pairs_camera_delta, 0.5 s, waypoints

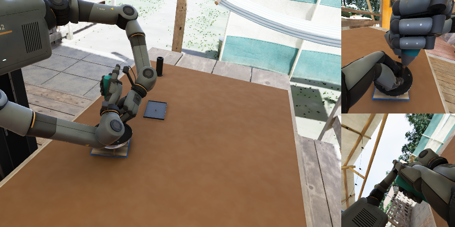R -254 -134 986, -70 -67 26, 68 -49 55, 0, tips 71 93 79, 24 36 85, 6 26 71, -12 23 63. L -225 18 1052, -78 61 16, -26 -55 79, 4, tips 16 -34 123, 24 -55 124, 6 -54 124, -14 -43 56. Base. Camera 1478, 10 -83 -55

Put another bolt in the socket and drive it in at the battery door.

R: position x=+12 y=-6 z=+12 rotation rx=-2.5 ry=+17.3 rz=+11.1 thumb thumb_x=-6 thumb_y=+3 thumb_z=+0 index index_x=+0 index_y=-1 index_z=-7 middle middle_x=+0 middle_y=+1 middle_z=-6 ring ring_x=+0 ring_y=+2 ring_z=-5 | L: position x=-2 y=-1 z=+0 rotation rx=+0.1 ry=-0.2 rz=+0.0 grip=-4 thumb thumb_x=+3 thumb_y=-21 thumb_z=-8 index index_x=-1 index_y=+11 index_z=-4 middle middle_x=+0 middle_y=+14 middle_z=-7 ring ring_x=+0 ring_y=+0 ring_z=+0
